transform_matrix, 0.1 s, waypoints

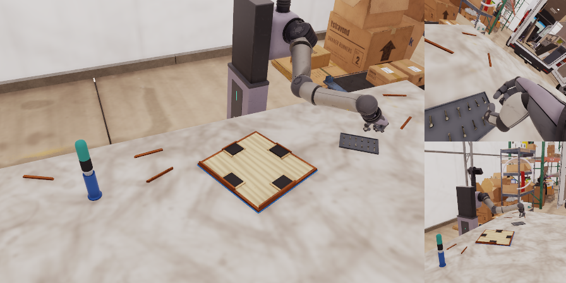R 118 -625 73, 5 25 -97, 99 -14 2, 5, tips 14 27 91, 15 52 91, 5 37 62, -9 34 55. Base. Camera -863 -1484 914, 28 74 -61, 93 -36 0
matrix: 0.130 0.990 0.050 0.118 0.958 -0.139 0.250 -0.625 0.254 0.015 -0.967 0.073; gripper: 0.005; thumb: 0.014 0.027 0.091; index: 0.015 0.052 0.091; middle: 0.005 0.037 0.062; ring: -0.009 0.034 0.055
base: 0.000 0.000 0.000

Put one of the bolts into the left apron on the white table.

matrix: 0.130 0.990 0.046 0.117 0.959 -0.138 0.246 -0.626 0.250 0.012 -0.968 0.036; thumb: 0.014 0.027 0.090; middle: 0.005 0.037 0.063
